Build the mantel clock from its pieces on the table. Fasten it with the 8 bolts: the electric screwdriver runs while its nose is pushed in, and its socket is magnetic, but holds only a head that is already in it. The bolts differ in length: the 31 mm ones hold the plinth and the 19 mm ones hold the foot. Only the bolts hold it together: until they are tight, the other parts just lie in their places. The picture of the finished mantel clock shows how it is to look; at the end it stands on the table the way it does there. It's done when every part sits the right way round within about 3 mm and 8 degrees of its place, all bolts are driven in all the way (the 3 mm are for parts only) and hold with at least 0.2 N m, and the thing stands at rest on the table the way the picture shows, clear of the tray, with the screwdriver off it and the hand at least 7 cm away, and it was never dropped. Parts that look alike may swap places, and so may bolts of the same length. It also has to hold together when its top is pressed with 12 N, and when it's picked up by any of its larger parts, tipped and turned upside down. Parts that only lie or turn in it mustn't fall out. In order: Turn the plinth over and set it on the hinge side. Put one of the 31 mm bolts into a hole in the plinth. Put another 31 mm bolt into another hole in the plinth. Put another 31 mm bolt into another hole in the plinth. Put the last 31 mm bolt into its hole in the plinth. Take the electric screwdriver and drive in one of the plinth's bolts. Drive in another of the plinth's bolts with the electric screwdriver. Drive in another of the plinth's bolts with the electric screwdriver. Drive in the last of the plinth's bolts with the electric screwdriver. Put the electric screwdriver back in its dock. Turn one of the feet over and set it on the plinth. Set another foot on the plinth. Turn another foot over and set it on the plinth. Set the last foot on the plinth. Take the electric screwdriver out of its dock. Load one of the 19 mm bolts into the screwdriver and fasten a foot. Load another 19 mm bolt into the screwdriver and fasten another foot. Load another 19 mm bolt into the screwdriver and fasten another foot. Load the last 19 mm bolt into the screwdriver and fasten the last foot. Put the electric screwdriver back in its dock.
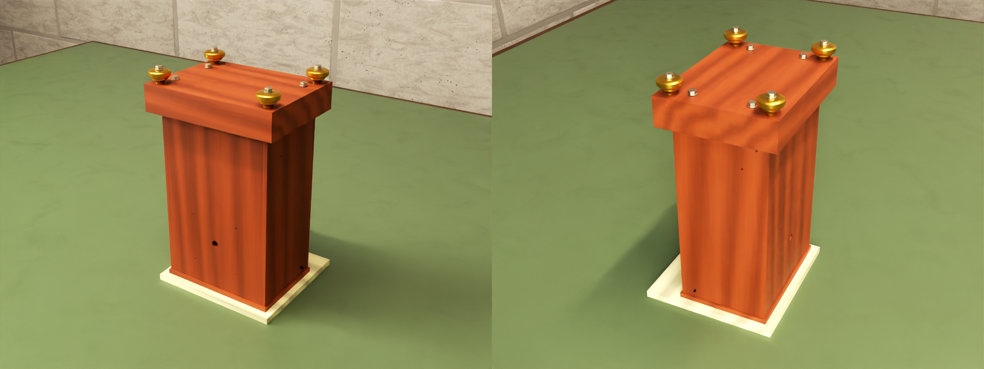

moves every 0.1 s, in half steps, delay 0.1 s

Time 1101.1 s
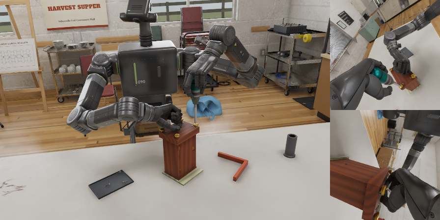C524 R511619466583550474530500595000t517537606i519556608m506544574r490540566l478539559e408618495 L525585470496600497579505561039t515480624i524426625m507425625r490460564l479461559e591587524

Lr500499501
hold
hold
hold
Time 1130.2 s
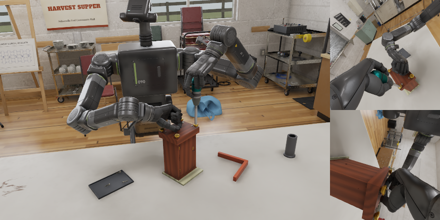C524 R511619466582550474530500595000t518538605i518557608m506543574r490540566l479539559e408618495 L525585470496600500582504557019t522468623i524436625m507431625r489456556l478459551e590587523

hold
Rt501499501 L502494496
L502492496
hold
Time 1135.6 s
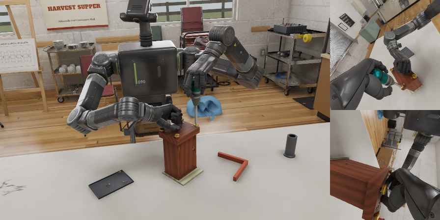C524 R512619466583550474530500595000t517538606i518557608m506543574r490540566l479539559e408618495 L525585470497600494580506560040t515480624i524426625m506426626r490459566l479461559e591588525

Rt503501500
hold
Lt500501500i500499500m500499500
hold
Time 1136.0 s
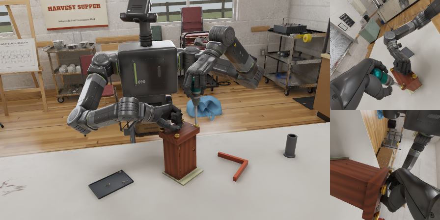C524 R511619466583550474530500595000t517538606i518557608m506543574r490540566l479539559e408618495 L525585470497600494580506560040t515480624i524426625m506426626r490459566l479461559e591588525

Rt503500500 Lt500499500i500501500m500502499
Ri500498500 Lt500497500
Lt500490499i499504500m500505499r500500498l500500499
Lt501484497i499507499m500507498r500500497l500500497
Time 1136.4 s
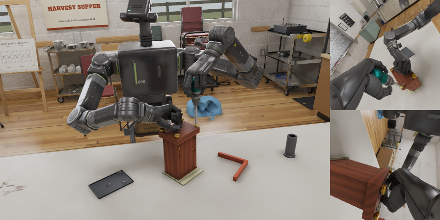C524 R512619466583550474530500595000t517537606i518557608m506543574r490540566l479539559e408618495 L525585470497600494580506560037t515479624i524426625m506427625r490459566l479461559e591588525

Lt501486497i499507499m500507499l501500497
Lt501485496i499508498m500509497r500500497
Li499508498r500500497l501499498
Rt503501500 Lt502478493i499511497m500513496l500500498
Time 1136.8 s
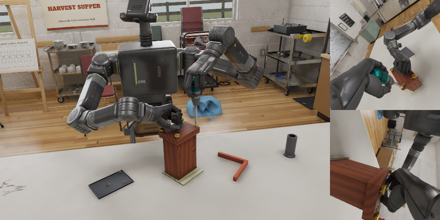C524 R512619466583550474530500595000t517537606i518557608m506543574r490540566l479539559e408618495 L525585470497600494580506560028t516473623i523430625m506430624r490459562l480461556e591588525

Lt502476492i499511497r500500497l500500498
Lt502475491i499513497m499514496l500500498
Lt502474491m499515495r500499497l500500498
Lr500499497l500499498
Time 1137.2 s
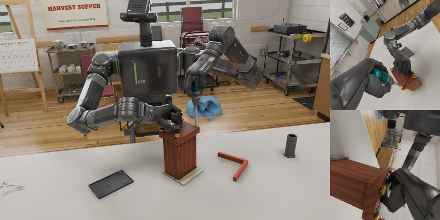C524 R512619466583550474530500595000t517537606i518557608m506543574r490540566l479539559e408618495 L525585470497600494580506560026t516472623i524431625m506431625r490459559l479460553e591588525

hold
Lm500514495r500499498l500499499
Ll500499499
Ri500499499 Lr500499499
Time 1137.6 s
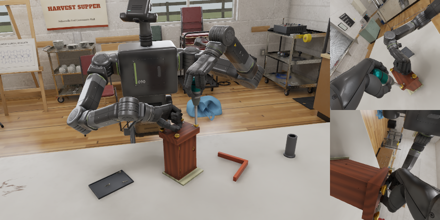C524 R512619466583550474530500595000t517537606i518557608m506543574r490540566l479539559e408618495 L525585470497600494580506560026t516473624i524432625m506431625r490458557l479459552e591588525

Rt503502500 Lr500499499l500499499
hold
hold
hold
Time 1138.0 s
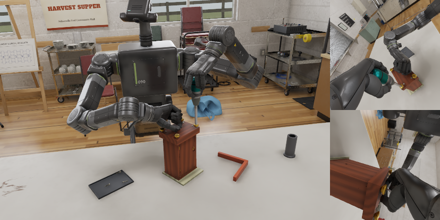C524 R511619466583550474530500595000t517538606i518557608m506543574r490540566l479539559e408618495 L525585470497600494580506560026t516473624i524432625m506431625r490457556l478458550e591588525

hold
hold
hold
Rt504501500
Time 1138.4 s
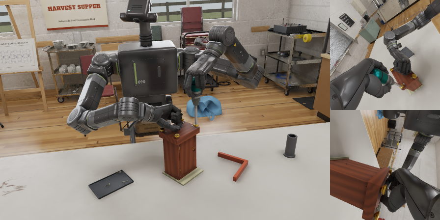C524 R511619466583550474530500595000t517538606i518557608m506543574r490540566l479539559e408618495 L525585470497600494580506560026t516473624i524432625m506431625r490457556l478458550e591588525

hold
Li498512497
hold
hold
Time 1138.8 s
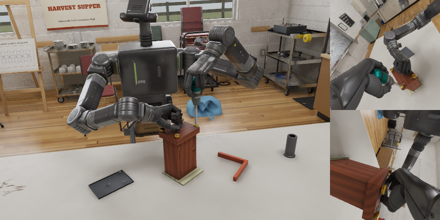C524 R511619466583550474530500595000t517538606i518557608m506543574r490540566l479539559e408618495 L525585470497600494580506560026t516473624i524432625m506431625r490457556l478458550e591588525

hold
L497500501
L497502501
L497504501
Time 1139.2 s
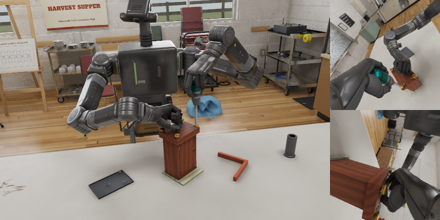C524 R511619466583550474530500595000t517538606i518557608m506543574r490540566l479539559e408618495 L525585470497600494580506560026t516473624i524432625m506431625r490457556l478458550e591588525

Ri501498500 L499506502
hold
Ri500498500
R496512503t503501500 L497504501
